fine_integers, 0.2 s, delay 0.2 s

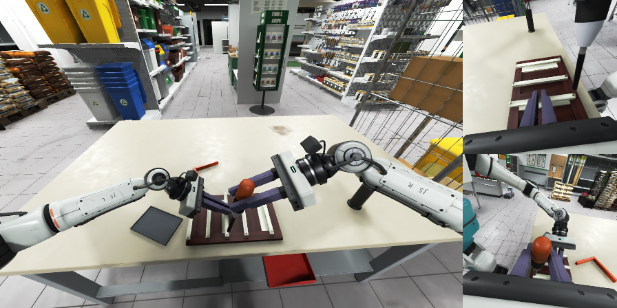R 387 -31 212, 0 88 -47, 100 0 1, 36. L 470 -11 38, 0 -76 -66, -100 0 0, 8. Base. Head -4 38. Camera 155 -6 532, 79 -5 -61, -7 -100 0
38660,-3082,21174,-15494,-15686,-9484,3550,47049,-1092,3783,17091,-17176,7828,815,0,0,0,-682,6621

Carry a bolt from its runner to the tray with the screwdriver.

38515,-2944,20382,-15467,-15693,-9428,35,46895,-914,2996,17186,-17244,7639,908,5,-12,-2,-685,6622
